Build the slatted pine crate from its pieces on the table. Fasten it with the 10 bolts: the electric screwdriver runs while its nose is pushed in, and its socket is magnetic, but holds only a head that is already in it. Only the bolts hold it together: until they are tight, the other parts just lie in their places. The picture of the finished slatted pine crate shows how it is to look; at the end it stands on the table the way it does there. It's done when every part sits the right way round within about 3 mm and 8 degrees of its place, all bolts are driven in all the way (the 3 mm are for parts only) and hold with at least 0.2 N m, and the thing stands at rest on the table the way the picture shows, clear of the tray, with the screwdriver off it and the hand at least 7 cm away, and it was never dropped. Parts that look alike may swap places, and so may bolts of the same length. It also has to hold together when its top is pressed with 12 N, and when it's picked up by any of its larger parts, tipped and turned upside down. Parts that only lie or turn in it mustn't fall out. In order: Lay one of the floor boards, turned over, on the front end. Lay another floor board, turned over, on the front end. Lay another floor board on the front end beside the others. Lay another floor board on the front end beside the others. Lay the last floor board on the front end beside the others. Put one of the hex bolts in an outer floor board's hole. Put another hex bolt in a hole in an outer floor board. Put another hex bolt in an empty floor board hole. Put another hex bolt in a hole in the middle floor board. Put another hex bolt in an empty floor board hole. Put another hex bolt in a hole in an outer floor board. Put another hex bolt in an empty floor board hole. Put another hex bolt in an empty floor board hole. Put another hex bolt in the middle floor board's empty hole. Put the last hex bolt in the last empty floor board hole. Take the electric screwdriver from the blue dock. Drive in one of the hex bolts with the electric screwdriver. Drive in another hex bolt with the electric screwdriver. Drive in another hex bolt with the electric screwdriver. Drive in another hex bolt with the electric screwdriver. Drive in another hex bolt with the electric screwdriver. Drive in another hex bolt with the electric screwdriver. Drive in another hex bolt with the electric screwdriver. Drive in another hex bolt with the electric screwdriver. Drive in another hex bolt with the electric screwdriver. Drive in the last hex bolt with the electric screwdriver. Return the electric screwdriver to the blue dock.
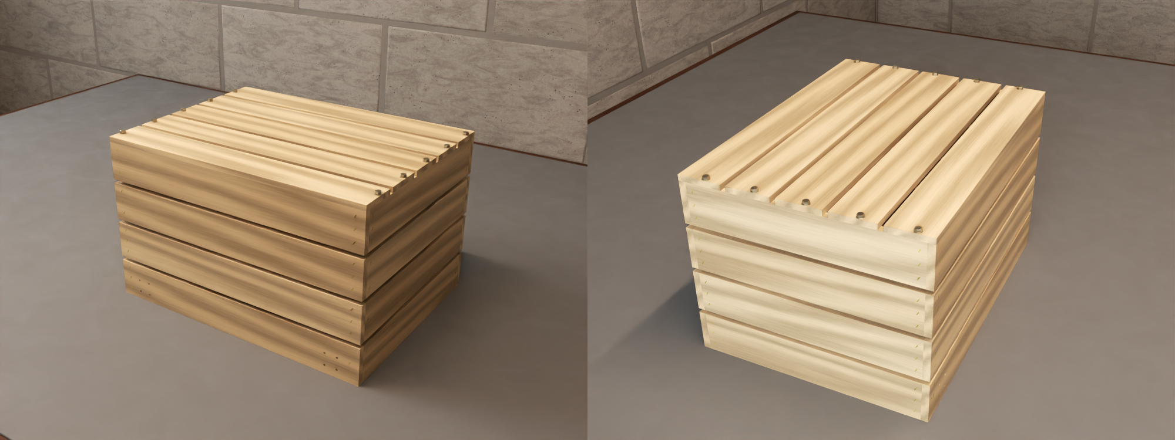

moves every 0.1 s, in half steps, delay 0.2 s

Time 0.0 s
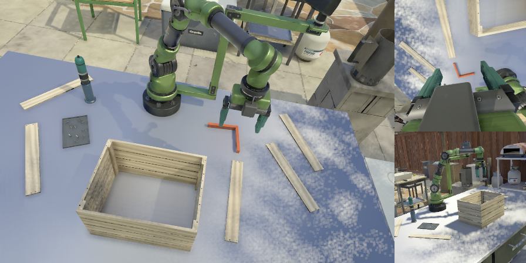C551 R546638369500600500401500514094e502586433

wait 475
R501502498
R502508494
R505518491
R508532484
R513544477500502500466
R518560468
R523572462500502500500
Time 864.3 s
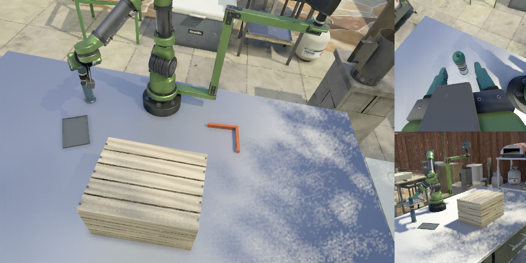C551 R412658448462570560585500553066e482579460

hold
hold
hold
hold
hold
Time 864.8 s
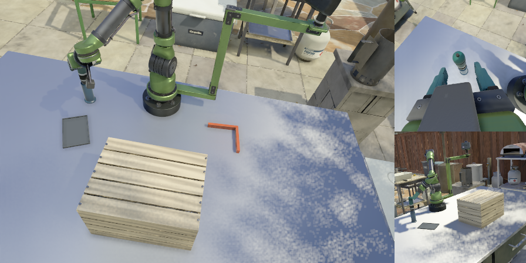C551 R411658448462570561585500553066e482579460

hold
hold
hold
hold
hold
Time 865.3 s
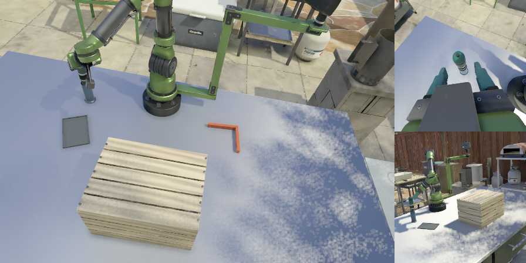C551 R411658448462570561585500553066e482579460

done
